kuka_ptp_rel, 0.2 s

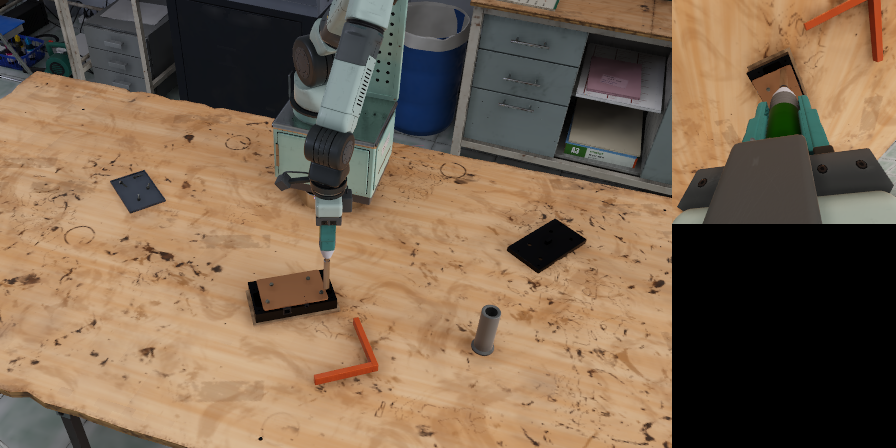R joints -47 34 -34 118 31 38 -119, 395 110 203, 0 0 -100, 94 35 0, 33. Camera 1398 423 1161, -72 -21 -66, -30 95 3

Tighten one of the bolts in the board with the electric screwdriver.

PTP_REL {A1 -2.43, A2 2.63, A3 -1.92, A4 -3.64, A5 -2.65, A6 3.68, A7 4.07}
GRIP(0.0)
